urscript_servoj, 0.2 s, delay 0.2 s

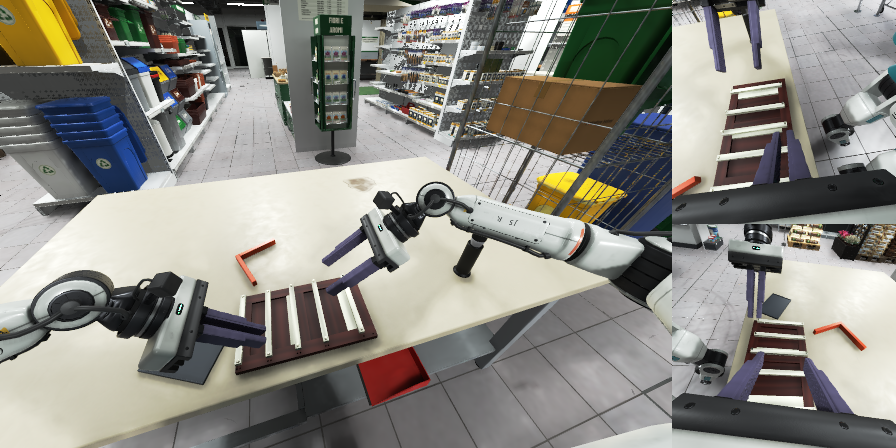R joints 63 57 -67 106 -71 57 -47, 466 -102 141, 10 74 -67, 99 -12 1, 70. L joints 71 56 -84 116 -77 51 -42, 394 63 98, -2 -68 -73, -100 2 0, 11. Torso joints 310. Base. Head -16 38. Camera 153 -24 531, 76 -22 -61, -27 -96 0
servoj([1.1064, 1.0028, -1.1748, 1.8514, -1.2345, 0.9874, -0.8181]) # right
rq_move(116) # right
servoj([1.2363, 0.9767, -1.4605, 2.0216, -1.3410, 0.8908, -0.7370]) # left
rq_move(233) # left
set_torso([0.310])
set_base([0.000, 0.000, 0.0000])
set_head([-0.2784, 0.6622])

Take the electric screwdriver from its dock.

servoj([1.1490, 1.2025, -1.0573, 1.8648, -1.0675, 1.1182, -0.8628]) # right
servoj([1.2367, 0.9779, -1.4586, 2.0209, -1.3360, 0.8947, -0.7403]) # left
set_base([0.000, 0.000, -0.0002])
set_head([-0.2772, 0.6622])
